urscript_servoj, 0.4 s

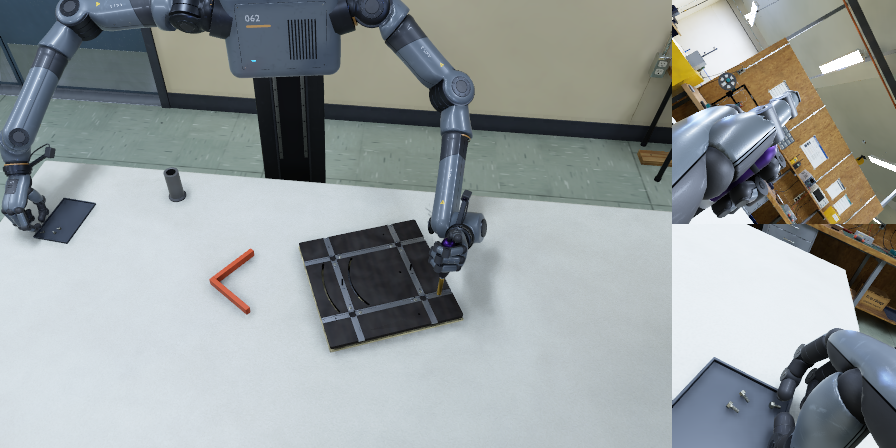R joints -34 82 1 79 134 -26 -36, 356 -654 20, 11 24 -96, 96 -28 4, 2, tips 17 33 108, 25 60 109, 6 44 75, -13 40 67. L joints 26 50 -53 64 40 57 110, 651 277 190, 24 -93 27, -92 -31 -23, 0, tips 69 -94 79, 25 -46 84, 6 -35 71, -13 -37 72. Torso joints 659. Base. Camera 1411 43 1087, -69 5 -73, 7 100 0
servoj([-0.5912, 1.4277, 0.0205, 1.3773, 2.3354, -0.4561, -0.6297]) # right
rq_move(249) # right
set_thumb([0.017, 0.033, 0.108]) # right
set_index([0.025, 0.060, 0.109]) # right
set_middle([0.006, 0.044, 0.075]) # right
set_ring([-0.013, 0.040, 0.067]) # right
servoj([0.4554, 0.8673, -0.9335, 1.1098, 0.7068, 1.0026, 1.9258]) # left
rq_move(255) # left
set_thumb([0.069, -0.094, 0.079]) # left
set_index([0.025, -0.046, 0.084]) # left
set_middle([0.006, -0.035, 0.071]) # left
set_ring([-0.013, -0.037, 0.072]) # left
set_torso([0.659])
set_base([0.000, 0.000, 0.0000])

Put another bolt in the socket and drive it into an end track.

servoj([-0.5929, 1.4318, 0.0196, 1.3810, 2.3357, -0.4532, -0.6262]) # right
set_thumb([0.018, 0.032, 0.108]) # right
set_index([0.026, 0.060, 0.109]) # right
servoj([0.4496, 0.8770, -0.9377, 1.1201, 0.7100, 0.9729, 1.9366]) # left
set_thumb([0.067, -0.095, 0.079]) # left
set_index([0.025, -0.046, 0.082]) # left
set_middle([0.006, -0.036, 0.068]) # left
set_ring([-0.013, -0.038, 0.068]) # left
set_base([0.000, 0.000, 0.0004])
